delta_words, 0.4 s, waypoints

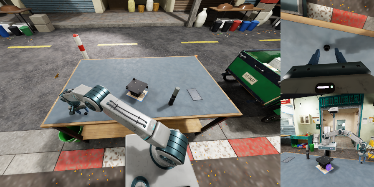R -480 717 373, 0 100 0, -95 0 -33, 50. Base. Camera 756, 0 78 62, 100 0 0

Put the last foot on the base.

R right 2 down 20 close 14
